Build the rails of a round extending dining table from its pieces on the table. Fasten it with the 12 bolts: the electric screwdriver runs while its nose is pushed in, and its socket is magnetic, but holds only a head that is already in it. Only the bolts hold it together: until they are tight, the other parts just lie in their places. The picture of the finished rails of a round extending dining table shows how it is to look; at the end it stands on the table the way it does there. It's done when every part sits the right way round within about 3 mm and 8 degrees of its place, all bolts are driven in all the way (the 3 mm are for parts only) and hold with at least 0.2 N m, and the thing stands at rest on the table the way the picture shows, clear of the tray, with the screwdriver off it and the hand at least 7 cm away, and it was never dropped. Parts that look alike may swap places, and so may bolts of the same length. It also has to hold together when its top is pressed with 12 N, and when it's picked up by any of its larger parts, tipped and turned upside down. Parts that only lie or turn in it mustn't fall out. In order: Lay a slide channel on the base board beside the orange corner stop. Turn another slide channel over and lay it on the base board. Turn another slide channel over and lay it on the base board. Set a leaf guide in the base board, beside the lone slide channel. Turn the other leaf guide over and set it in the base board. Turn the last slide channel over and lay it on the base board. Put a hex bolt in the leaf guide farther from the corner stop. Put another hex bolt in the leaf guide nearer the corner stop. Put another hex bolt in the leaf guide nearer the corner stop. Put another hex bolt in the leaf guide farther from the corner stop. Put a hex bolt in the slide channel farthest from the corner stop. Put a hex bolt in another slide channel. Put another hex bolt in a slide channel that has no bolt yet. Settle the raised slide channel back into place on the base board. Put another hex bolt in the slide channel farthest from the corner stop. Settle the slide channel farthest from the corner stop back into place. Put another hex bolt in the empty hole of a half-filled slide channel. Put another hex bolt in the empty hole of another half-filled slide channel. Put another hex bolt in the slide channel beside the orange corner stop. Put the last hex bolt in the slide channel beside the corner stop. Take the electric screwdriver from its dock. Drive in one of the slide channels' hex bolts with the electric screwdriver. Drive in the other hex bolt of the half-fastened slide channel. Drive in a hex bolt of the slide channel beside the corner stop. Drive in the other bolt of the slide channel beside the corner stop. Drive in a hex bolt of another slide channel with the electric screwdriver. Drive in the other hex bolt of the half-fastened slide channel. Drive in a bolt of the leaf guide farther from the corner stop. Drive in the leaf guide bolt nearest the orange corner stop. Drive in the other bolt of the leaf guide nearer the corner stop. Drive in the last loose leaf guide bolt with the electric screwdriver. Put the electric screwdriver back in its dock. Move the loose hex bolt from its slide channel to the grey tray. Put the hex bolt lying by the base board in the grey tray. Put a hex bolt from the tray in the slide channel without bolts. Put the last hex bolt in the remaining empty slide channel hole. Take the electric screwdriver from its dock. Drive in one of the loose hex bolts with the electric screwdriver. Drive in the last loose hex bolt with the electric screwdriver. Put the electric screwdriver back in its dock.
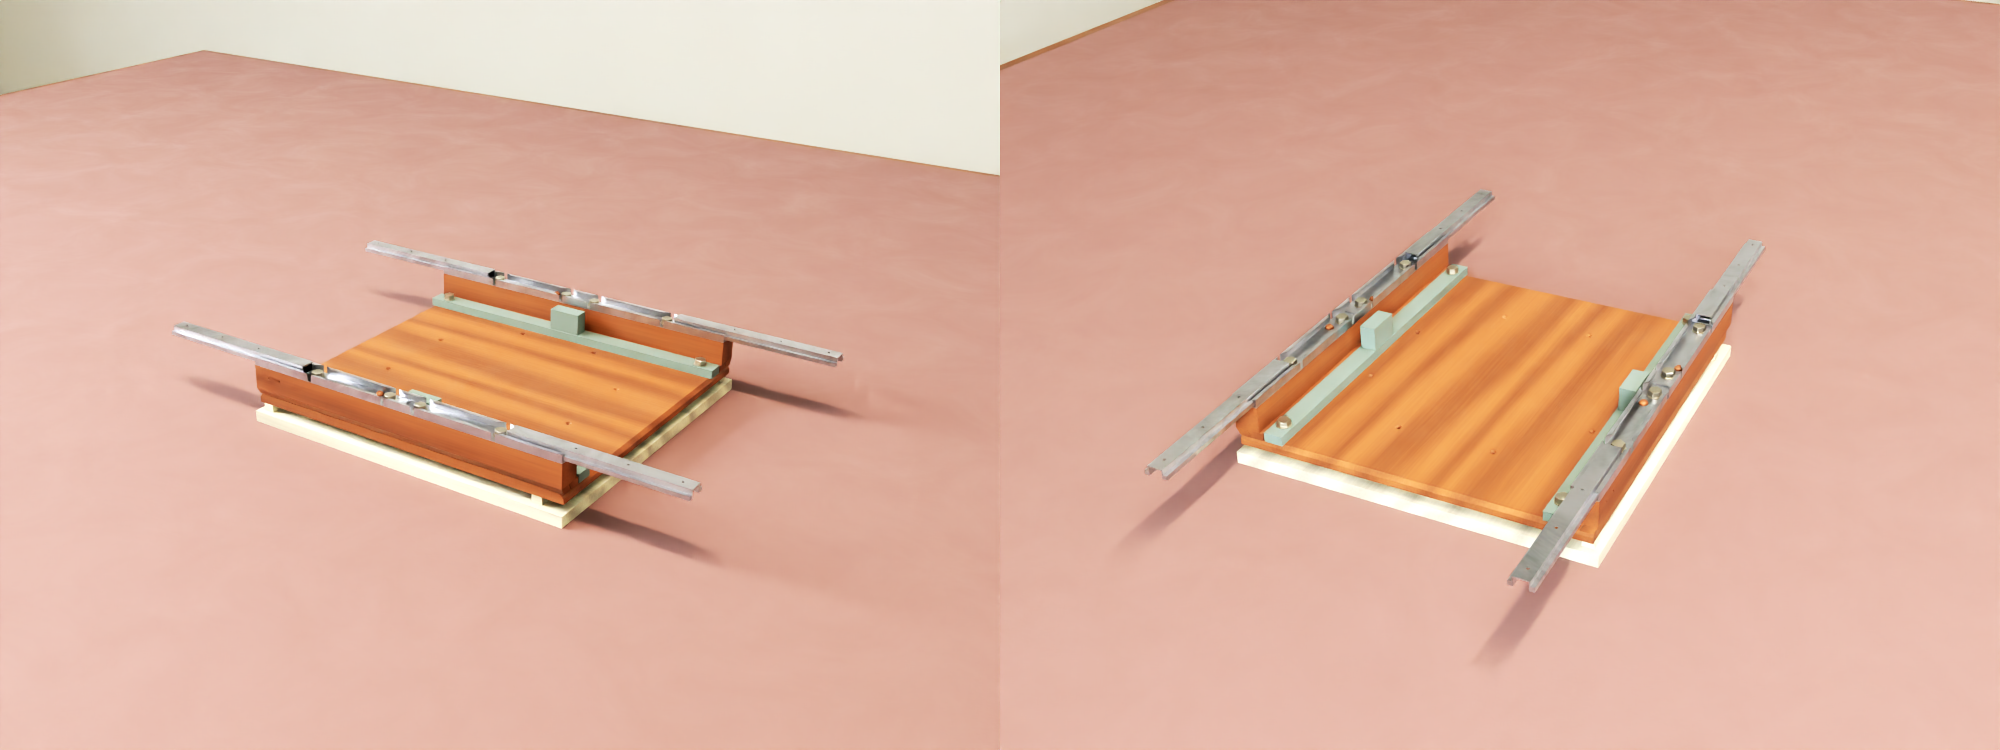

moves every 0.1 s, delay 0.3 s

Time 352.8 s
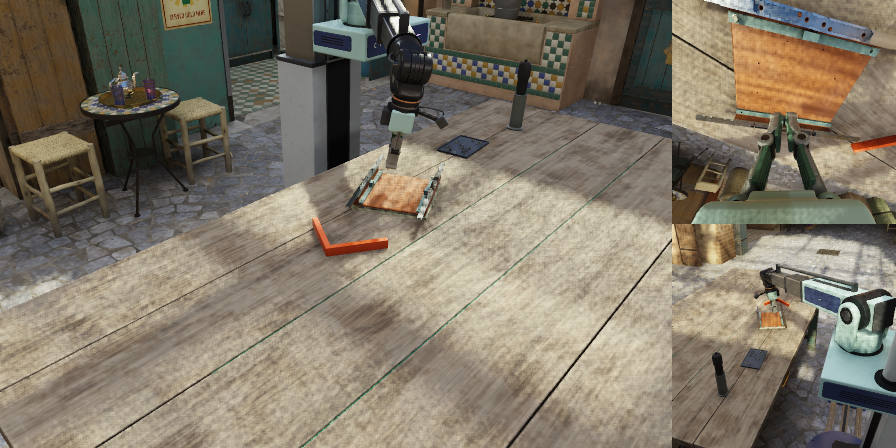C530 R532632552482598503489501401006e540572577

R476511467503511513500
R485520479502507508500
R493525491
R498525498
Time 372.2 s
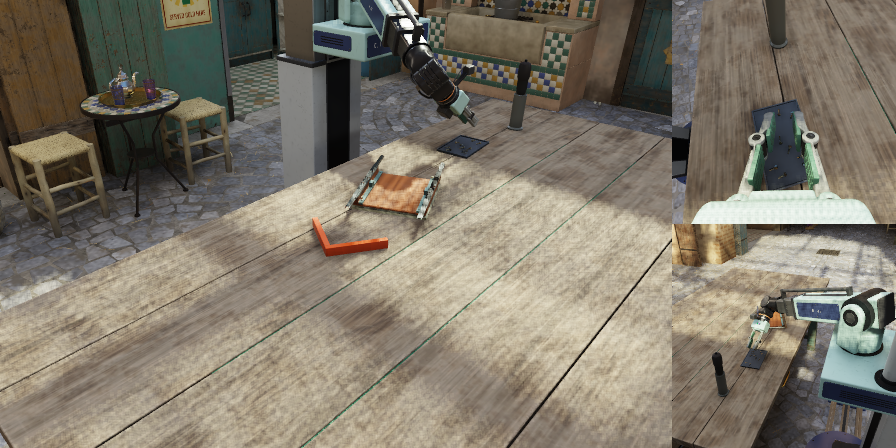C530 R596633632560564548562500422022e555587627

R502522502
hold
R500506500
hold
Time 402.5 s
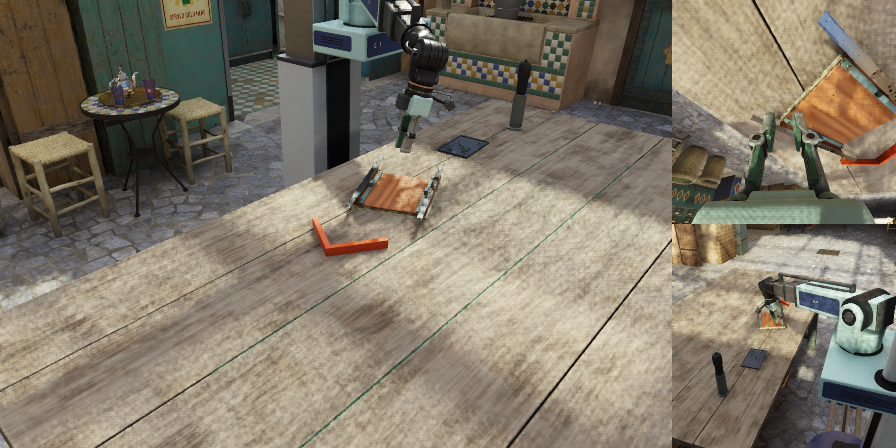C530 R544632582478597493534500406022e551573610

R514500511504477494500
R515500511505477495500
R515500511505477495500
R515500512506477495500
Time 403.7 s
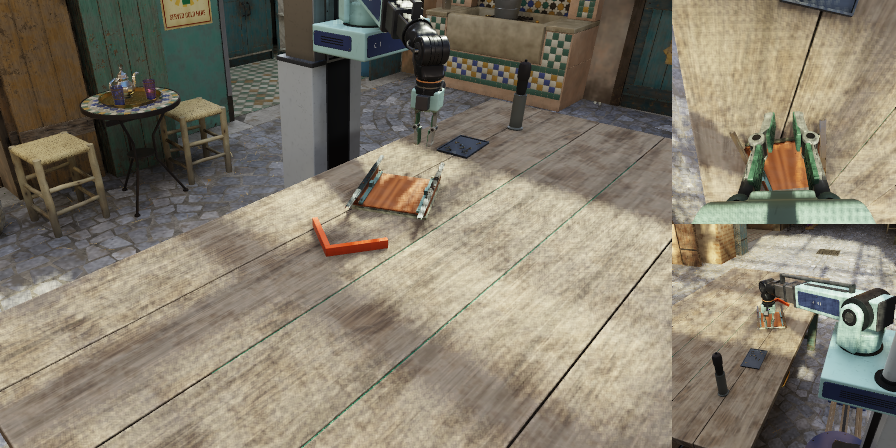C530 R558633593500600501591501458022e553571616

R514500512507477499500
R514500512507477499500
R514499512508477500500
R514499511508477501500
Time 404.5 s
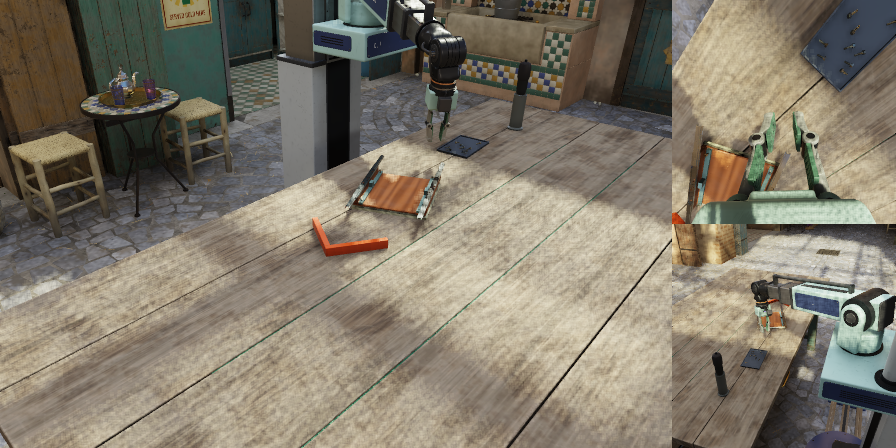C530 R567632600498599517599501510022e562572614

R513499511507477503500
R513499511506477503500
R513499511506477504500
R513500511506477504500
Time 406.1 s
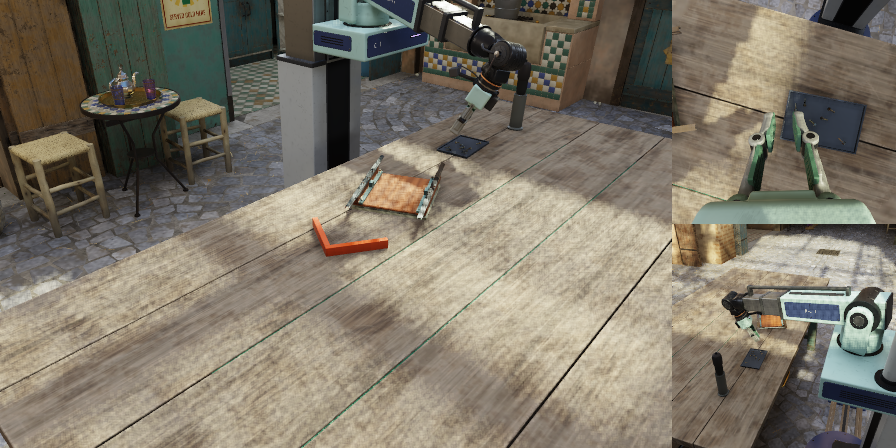C530 R584632614457588518539500592022e596577624

R513500510501477507500
R513499510500477507500
R513499509500477507500
R514500509499477507500
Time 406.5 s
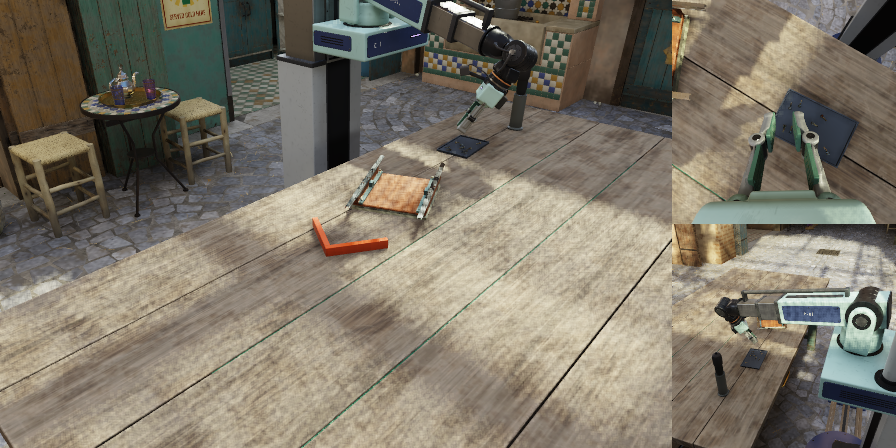C530 R589632617447584507514500599022e605579632

R513506509499478506500
R512514508499479506500
R509523507499484504500
R507530504499489503500
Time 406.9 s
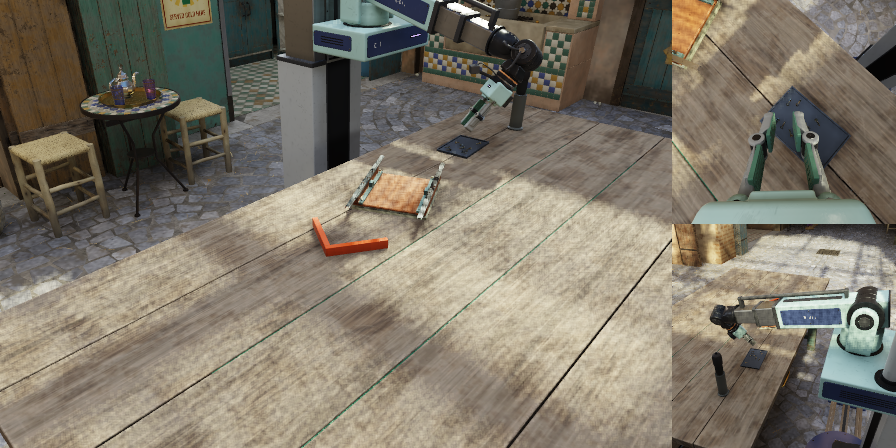C530 R593632620440580492487500599022e611581642

R504530502
R502525501
R501516501
hold
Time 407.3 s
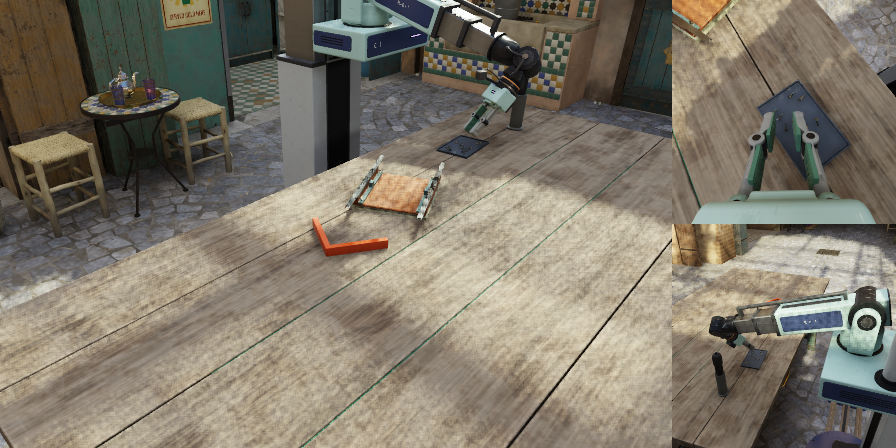C530 R597638623439576479467500595022e614587651

hold
hold
hold
hold
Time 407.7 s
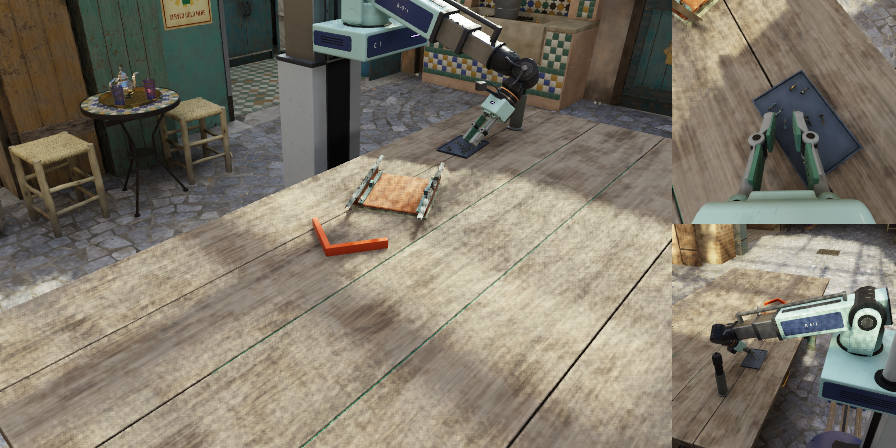C530 R597644623438575477466500594022e615593652

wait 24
R500500500500500500488
hold
hold
hold
hold
R500503500500501500500
R500505500500502500500
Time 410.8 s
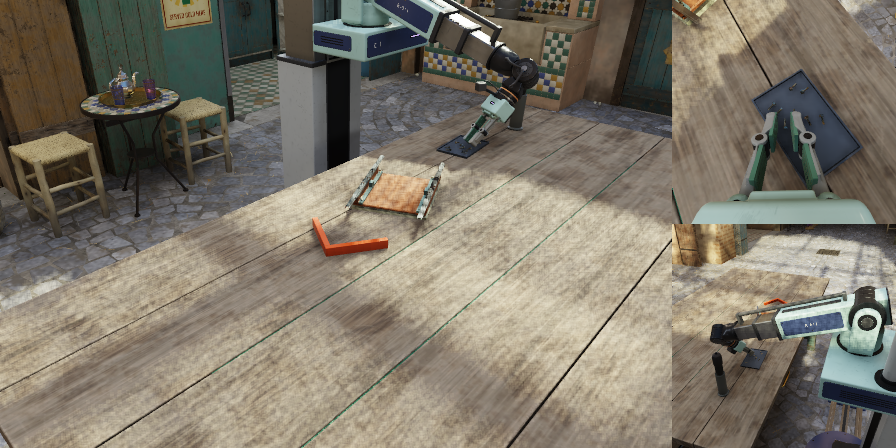C530 R597644623439576477466500594008e615593652

R500507501
R500506501
R500504501
R500502500
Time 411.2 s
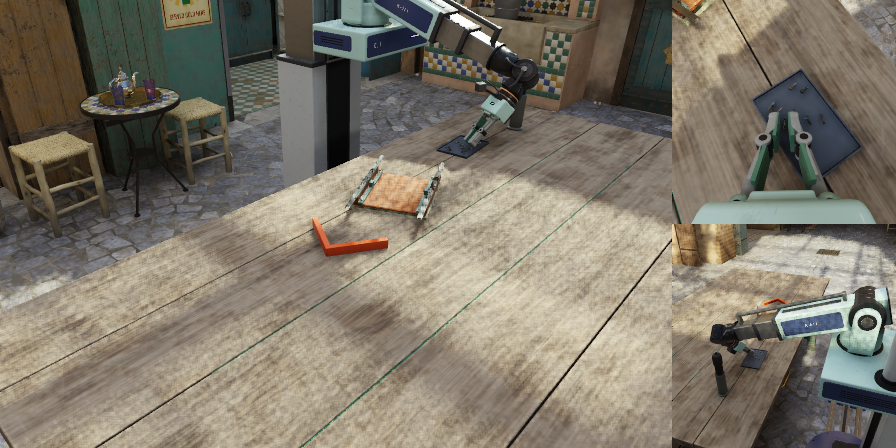C530 R597645623438576478467500594010e615594651

hold
hold
hold
hold
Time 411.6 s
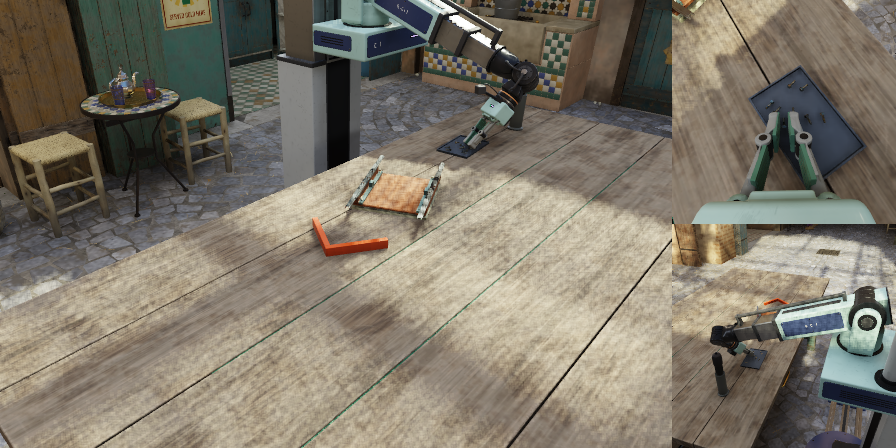C530 R597647623438576479467500595010e615595651

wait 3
R499500502
R499500503
R498500504
R499500504
R499500503
hold
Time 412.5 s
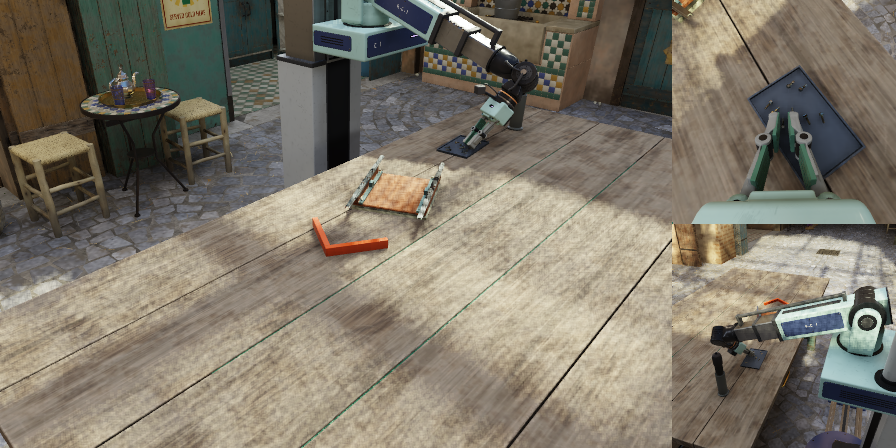C530 R597647624438576479467500595010e615595651

R500500500500499500500
R500500499500498500500
R500500499500497500500
R500500499500496500500
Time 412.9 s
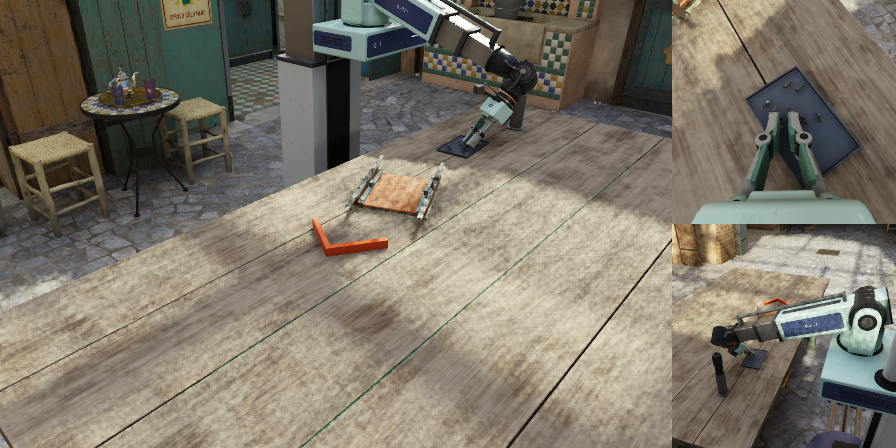C530 R596647625438576479467500595010e615595652

R500499499500496500500
R500499499500496500500
R500499499500496500500
R500499499500496500500
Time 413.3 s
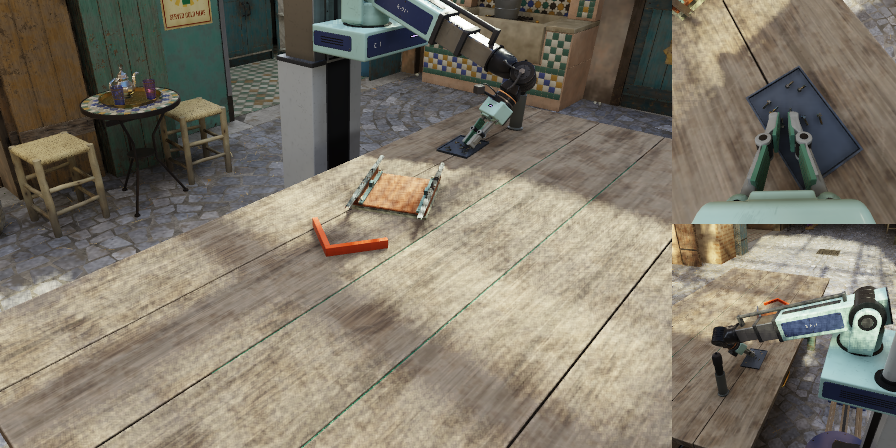C530 R596647624439576476464500593010e614595653

R500499499500496500500
hold
R500500499500498500500
hold
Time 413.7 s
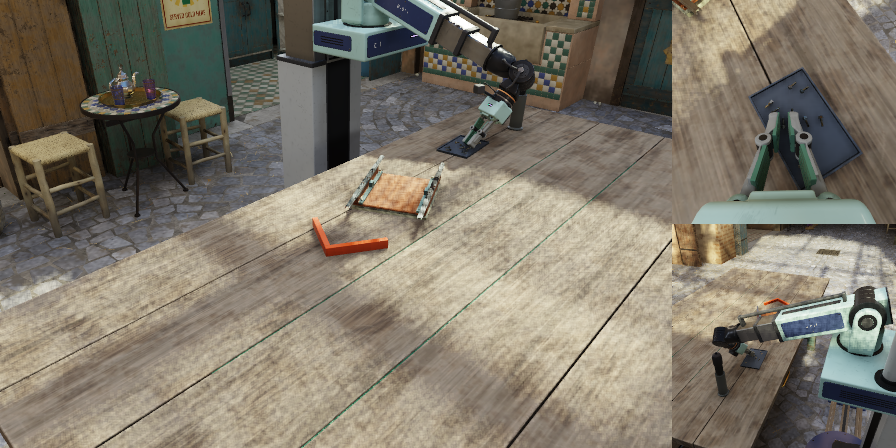C530 R597646624440576474460500592010e614595654

R500500500
hold
hold
hold
hold
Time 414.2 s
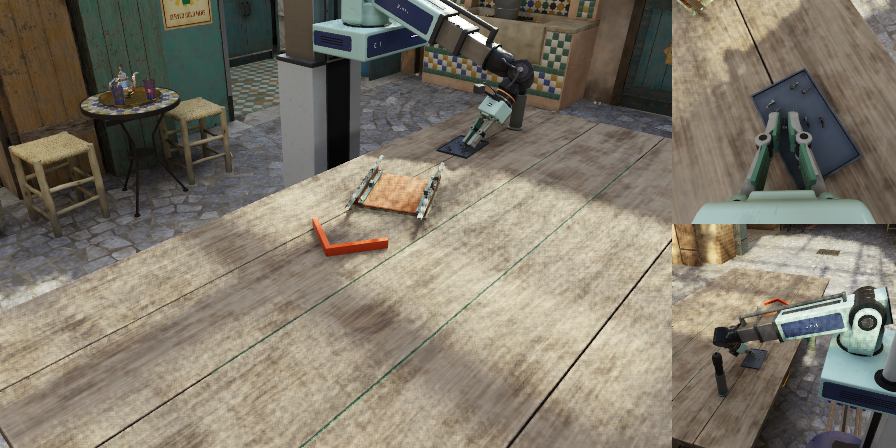C530 R597646624441576472458500591010e613595655

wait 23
R500500500500499500500
R500501500500498500500
R500501500500497500500
R500502500500497500500
R500503500
R500505500
hold
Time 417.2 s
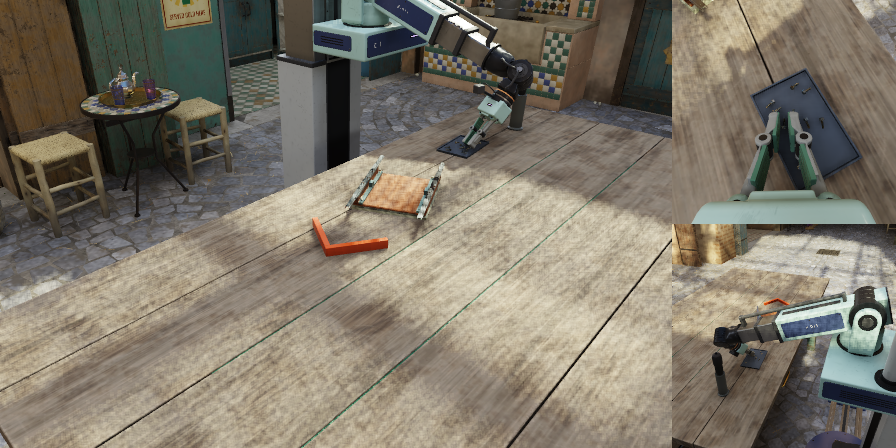C530 R596647624441576471456500590010e613595656

R500503500
hold
hold
hold
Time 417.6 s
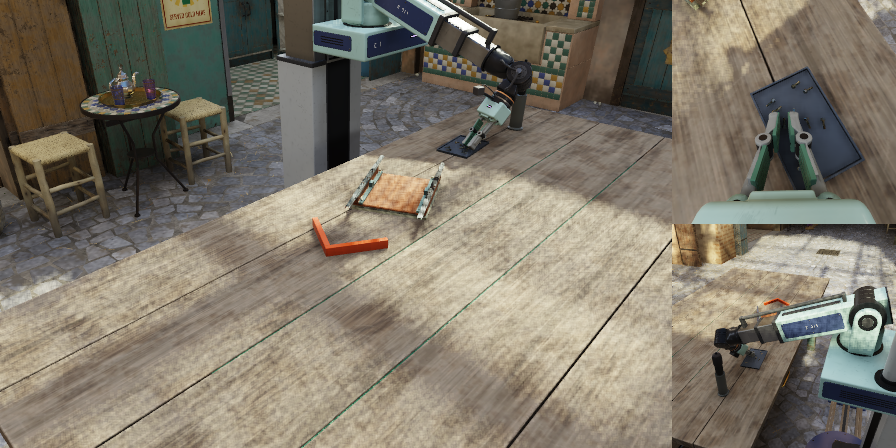C530 R597648624442576470455500589010e613596656

hold
hold
hold
hold
R500500500500500500495
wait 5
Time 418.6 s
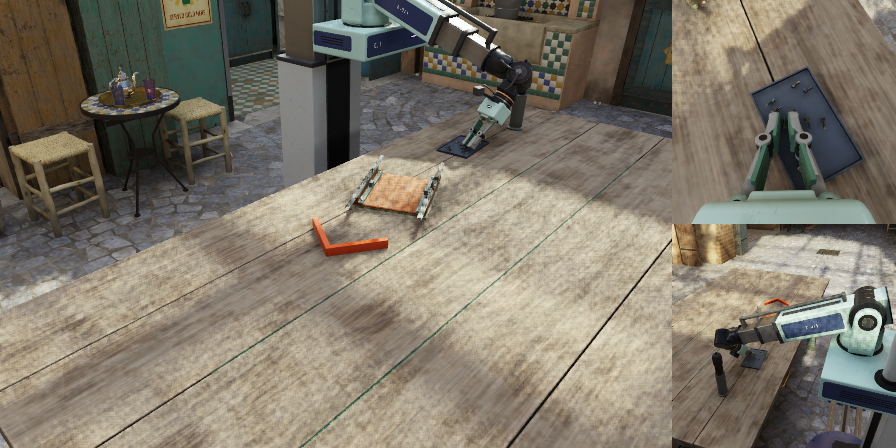C530 R596648624442576470455500589006e613596656

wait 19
R500494499
R500483499
R497469493501501498500
R491457485503504495500
R484459472505507490500
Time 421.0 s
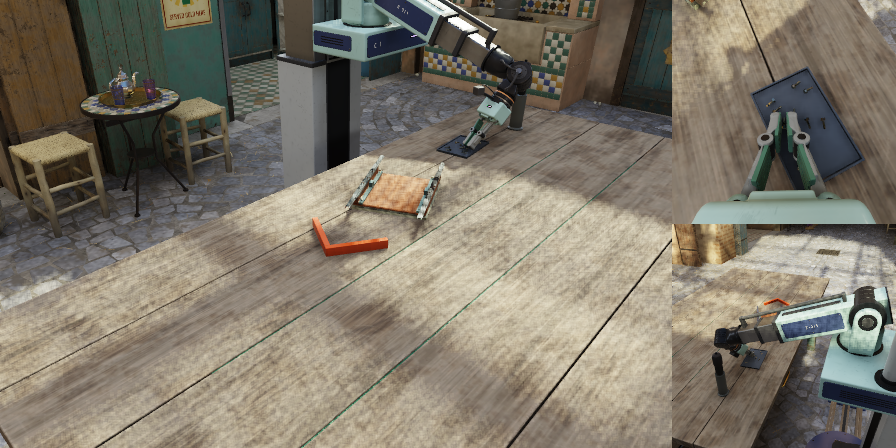C530 R597646624442576470455500589006e613595656

R477470461506509486500
R472485452507511483500
R471494448507512481500
R471499447506512481500
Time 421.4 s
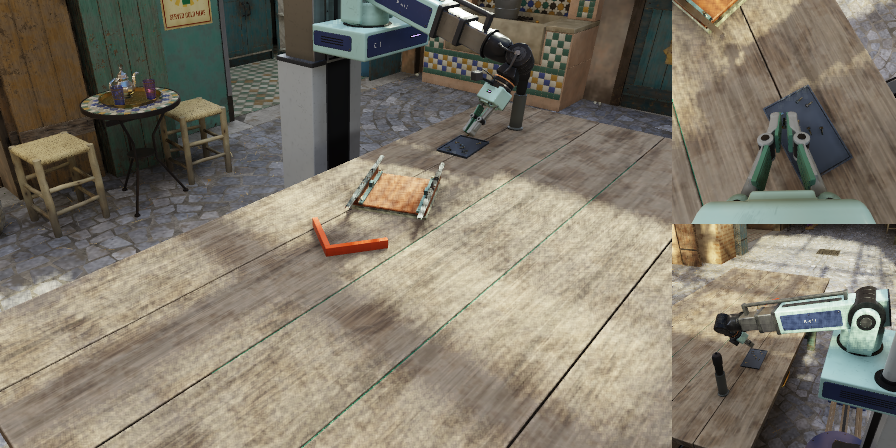C530 R594635618446581476459500591006e609584651

R471501447505512481500
R471501447504512480500
R471500447504512480500
R470500447503512480500
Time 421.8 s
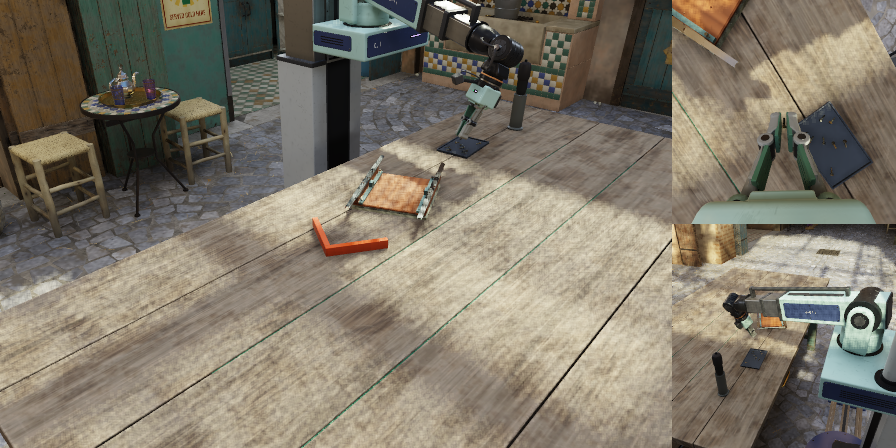C530 R584632602462592489472500596006e595576631

R470499447503512480500
R470500446502513479500
R470500446501513479500
R470500445500513479500
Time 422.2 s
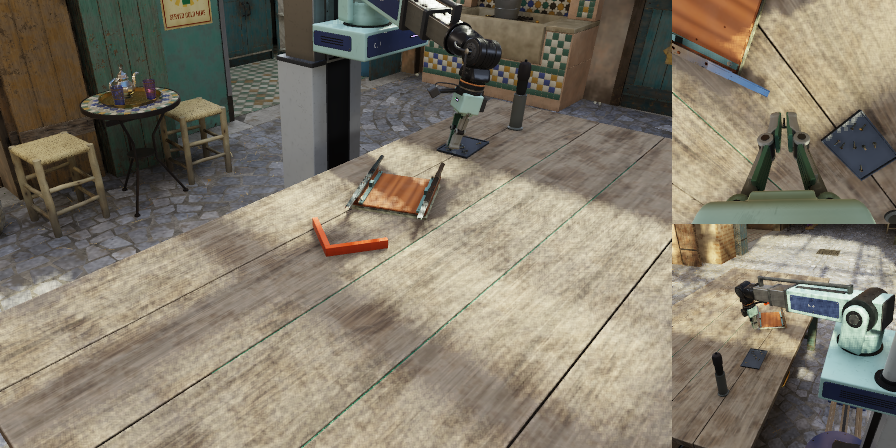C530 R575633584483599497485500599006e578573611

R470499446500512480500
R471499445499512480500
R472500446498512480500
R472500446497512479500
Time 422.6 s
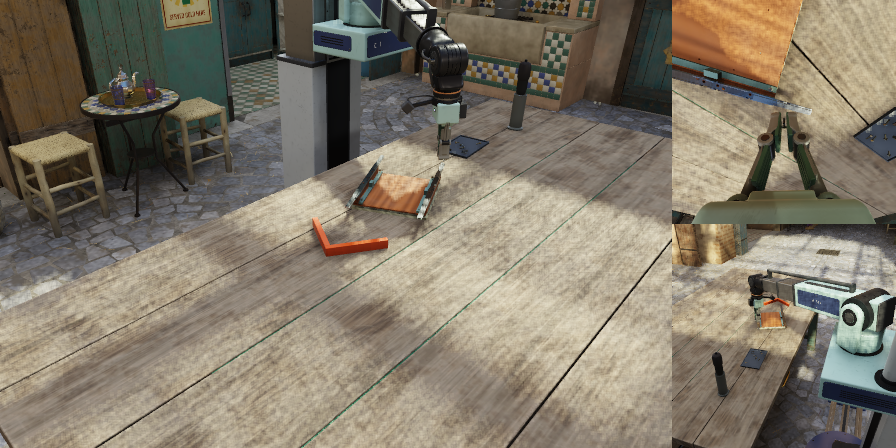C530 R565633566507600500500500600006e559572593

R472500446497512479500
R471499445496512480500
R472500445496512480500
R474503450495512482500
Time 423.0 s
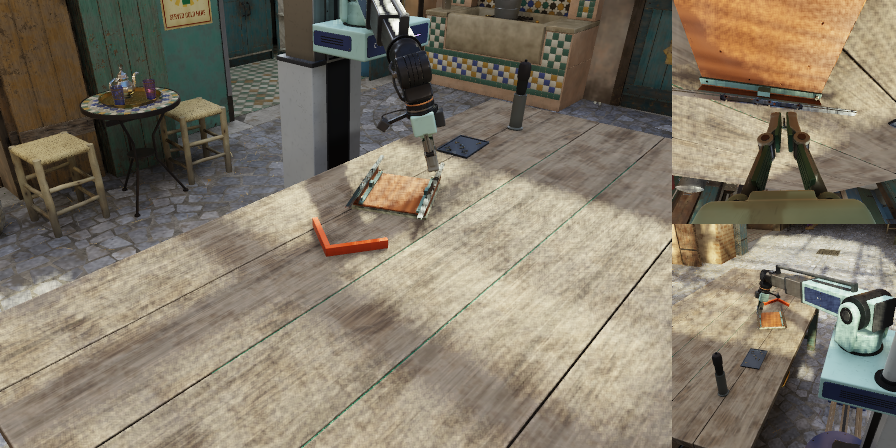C530 R556632548529595496514500599006e540574577

R477509457495510484500
R483517470496507489500
R491524483498504493500
R496526493
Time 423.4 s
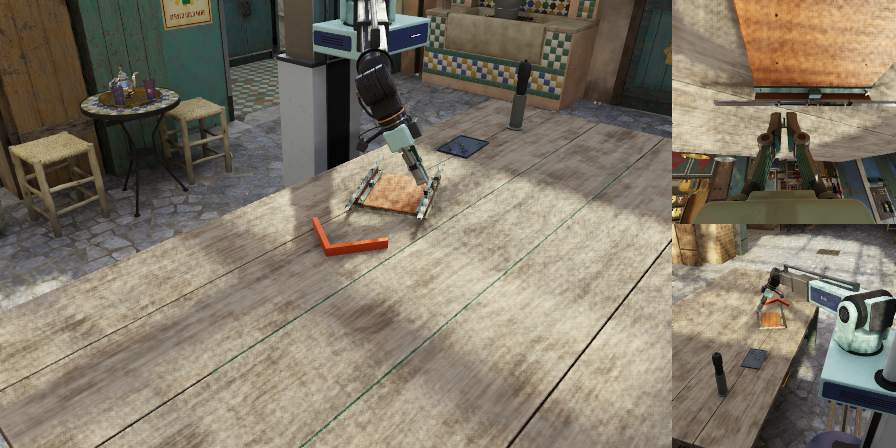C530 R546633529550585485529500596006e519580562

R499524499
R499516500
hold
hold
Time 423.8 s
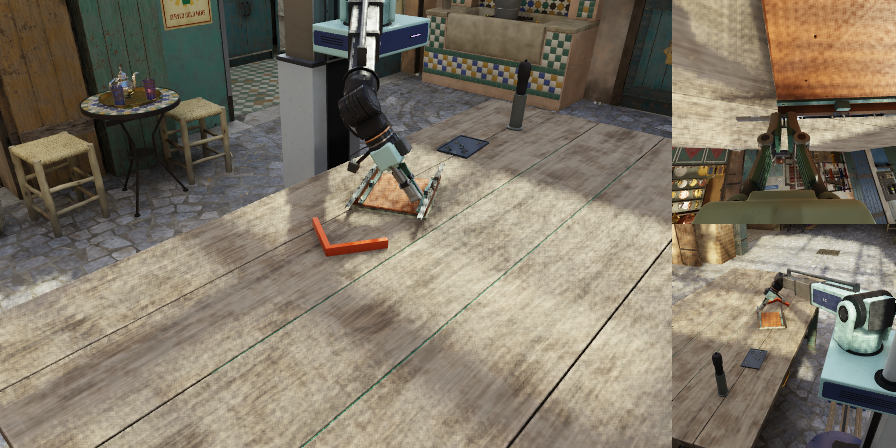C530 R543640525555582482532500595006e514587560

hold
hold
hold
hold
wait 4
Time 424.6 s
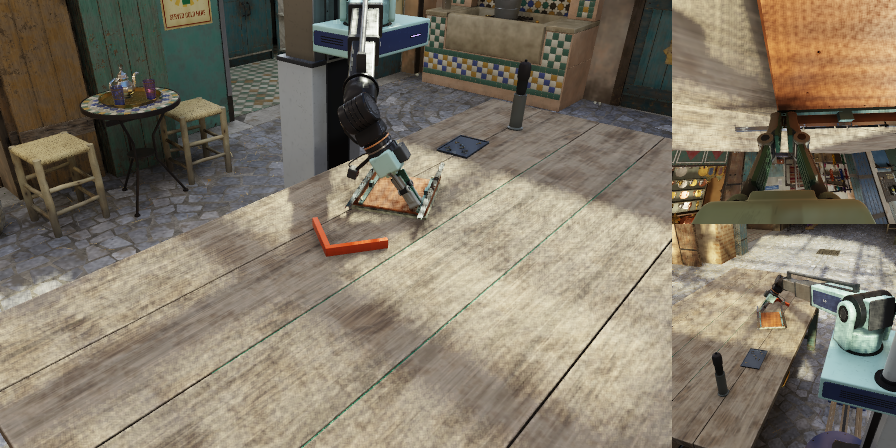C530 R543643525555582482532500595006e514591560

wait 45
R500501500
R500502500
hold
R500502500
hold
hold
hold
hold
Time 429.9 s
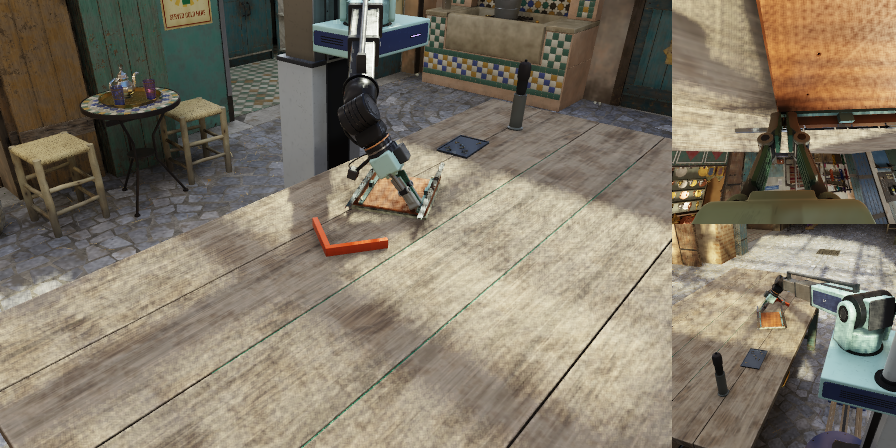C530 R543644525555582482532500595006e514591560

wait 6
R500501500
R500502500
R500503500
R500503500
hold
hold
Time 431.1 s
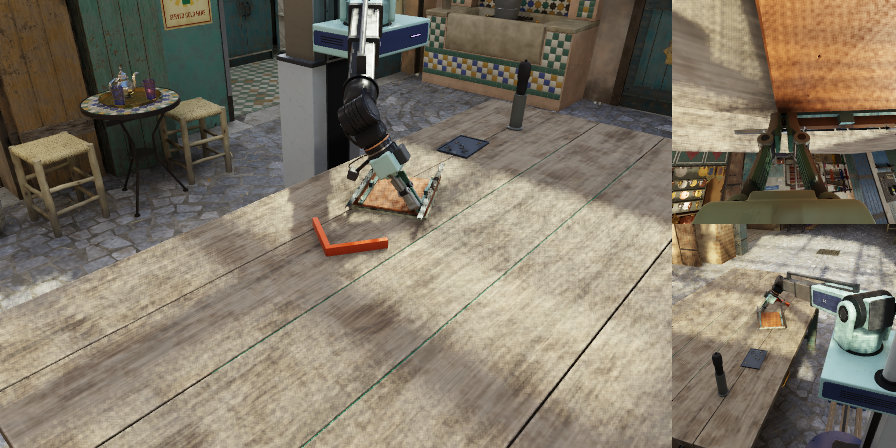C530 R543644525555582482532500595006e514592560

R500501500
hold
hold
hold
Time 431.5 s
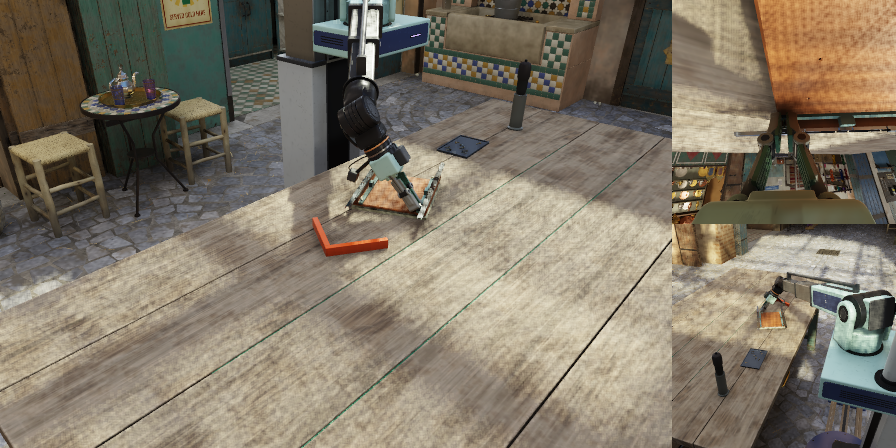C530 R543645525555582482532500595006e514592560

hold
hold
hold
hold
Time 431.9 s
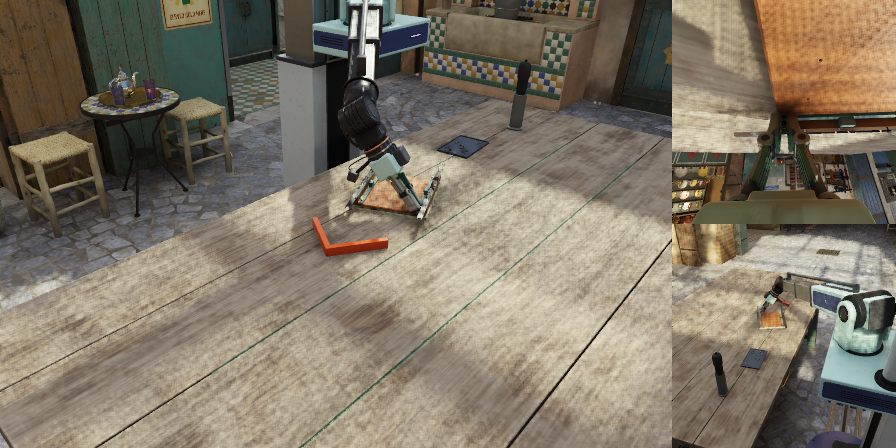C530 R543645525555582482532500595006e514592560

hold
R500499500500500500511
hold
hold
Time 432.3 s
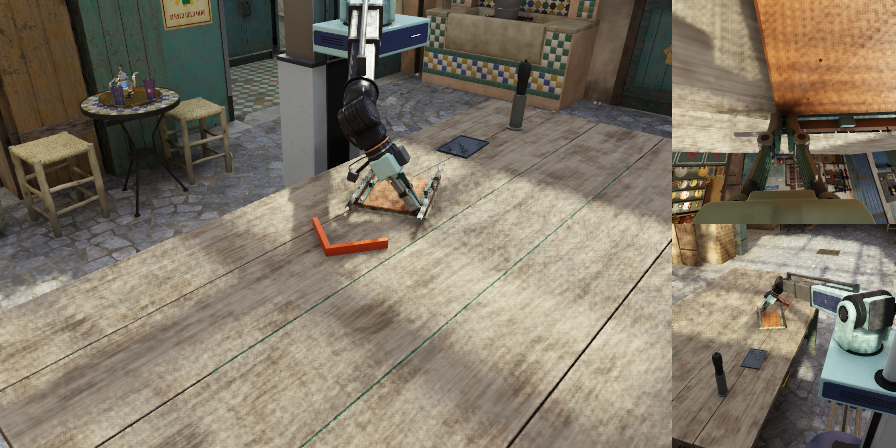C530 R543645525555582482532500595006e514592560

hold
hold
hold
hold
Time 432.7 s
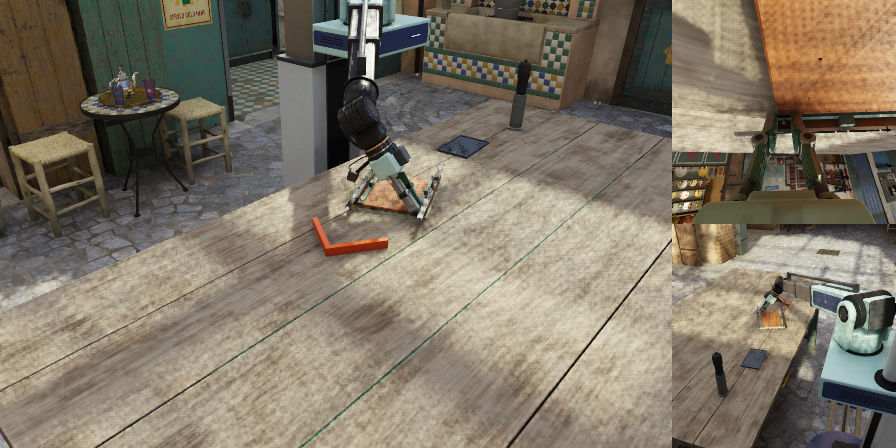C530 R543645525555582482532500595017e514592560

hold
hold
hold
hold
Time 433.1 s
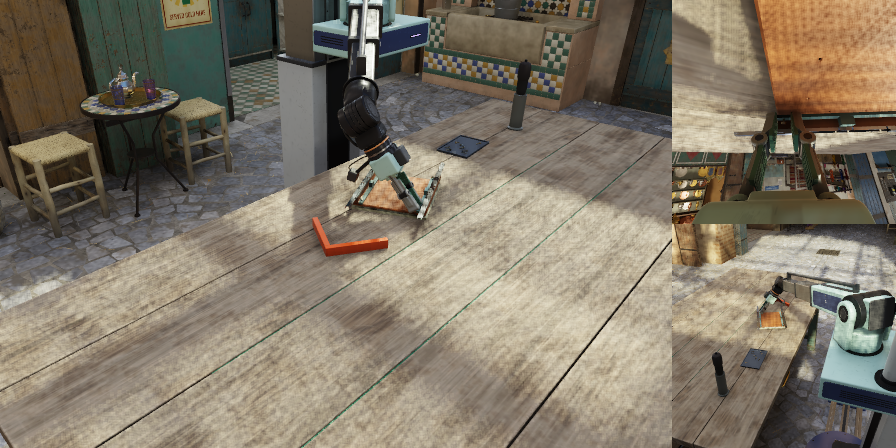C530 R543645525555582482532500595017e514592560

hold
hold
hold
hold
